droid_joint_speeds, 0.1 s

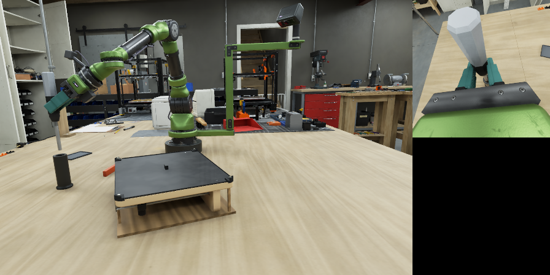R joints 7 19 -16 101 -77 58 -94, 403 -321 251, 9 -82 -57, -99 -11 0, 28. Camera 1141 149 301, -98 -4 -20, -3 100 -3

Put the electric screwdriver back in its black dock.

[0.01, 0.01, -0.01, 0.01, 0.00, -0.02, 0.02, 1.00]
